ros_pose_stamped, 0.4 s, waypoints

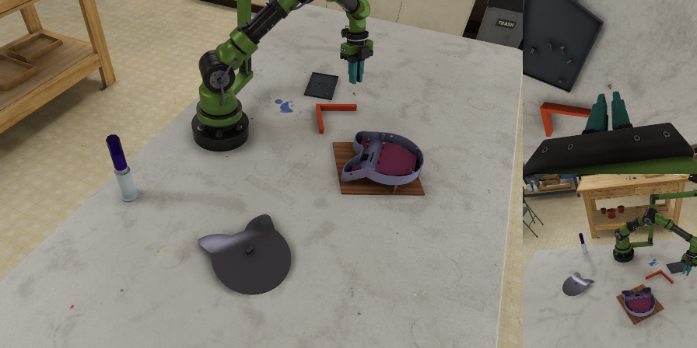R 292 394 59, 18 -13 -97, 60 80 0, 13. Camera 542 -841 811, -31 64 -70, 90 44 1
pose: {position: {x: 0.2917, y: 0.3937, z: 0.0593}, orientation: {x: 0.316, y: 0.942, z: -0.035, w: 0.107}}
gripper: {position: 0.0132}

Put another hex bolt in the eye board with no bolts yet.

pose: {position: {x: 0.2954, y: 0.3918, z: 0.0310}, orientation: {x: 0.307, y: 0.904, z: -0.095, w: 0.281}}
